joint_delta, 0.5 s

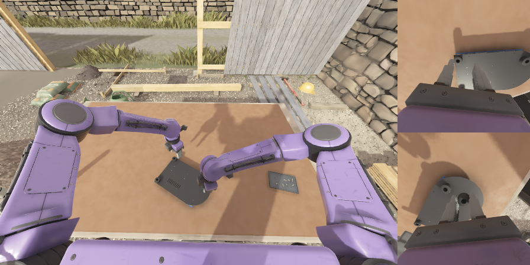R joints 91 23 59 116 -86 -67 7, 347 -25 94, 0 9 -100, -95 -30 -3, 27. L joints 107 19 40 88 -52 -57 -157, 522 135 112, 0 0 -100, -70 -71 0, 44. Torso joints 818. Base. Camera 127 2 769, 64 1 -77, 2 -100 0

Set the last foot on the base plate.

R449328497425506450504491 L497498500498498501501500 T501 B500500500
